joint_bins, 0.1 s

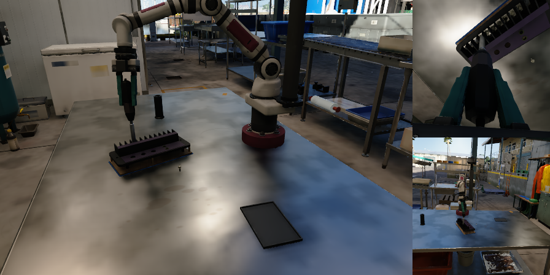R joints 5 39 68 -13 82 -97, 507 -1 211, 8 17 -98, -90 43 0, 33. Camera 518 965 480, -25 -88 -40, -96 29 -2

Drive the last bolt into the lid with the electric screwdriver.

128 128 121 124 137 126 0
